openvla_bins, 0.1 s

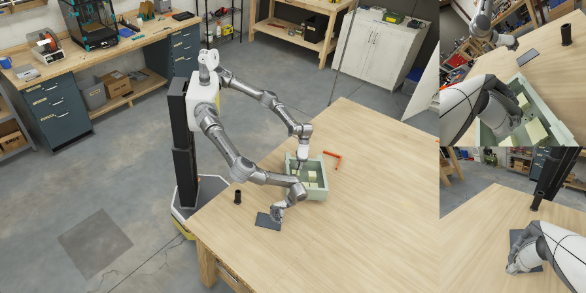R 313 418 1711, -2 97 25, -74 -18 65, 0, tips 19 45 122, 20 57 123, 7 48 69, -11 46 61. L 487 115 1934, 4 68 73, 14 -73 67, 21, tips 16 -31 133, 27 -67 134, 7 -70 134, -11 -46 60. Base. Camera 1554, -1 -74 -68

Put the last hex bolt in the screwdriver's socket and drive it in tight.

133 122 126 109 136 122 0 127 128 128 128 127 127 128 128 128 128 128 128 128 124 123 128 128 128 14 128 128 128 128 128 128 128 128 128 128 128 128 128 128 128
